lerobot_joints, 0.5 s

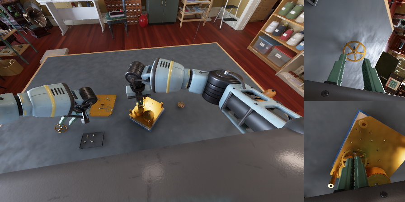R joints 93 9 -86 77 -108 88 69, 507 -1 92, 0 -1 -100, -1 -100 1, 4. L joints 102 34 -119 82 -111 104 -106, 463 398 59, -23 75 -62, -21 58 79, 31. Torso joints 449. Camera 159 -11 593, 57 -9 -82, -15 -99 0
{"right_j1.pos": 93.2, "right_j2.pos": 8.7, "right_j3.pos": -85.8, "right_j4.pos": 77.2, "right_j5.pos": -108.1, "right_j6.pos": 87.8, "right_j7.pos": 68.7, "right_grip.pos": 4, "left_j1.pos": 102.1, "left_j2.pos": 34.5, "left_j3.pos": -119.0, "left_j4.pos": 82.5, "left_j5.pos": -111.5, "left_j6.pos": 104.5, "left_j7.pos": -106.5, "left_grip.pos": 28, "t1.pos": 449.2}

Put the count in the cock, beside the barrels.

{"right_j1.pos": 93.1, "right_j2.pos": 8.7, "right_j3.pos": -85.9, "right_j4.pos": 77.2, "right_j5.pos": -108.3, "right_j6.pos": 87.5, "right_j7.pos": 68.7, "right_grip.pos": 0, "left_j1.pos": 102.2, "left_j2.pos": 34.5, "left_j3.pos": -119.0, "left_j4.pos": 82.5, "left_j5.pos": -111.5, "left_j6.pos": 104.5, "left_j7.pos": -106.5, "left_grip.pos": 28, "t1.pos": 449.0}
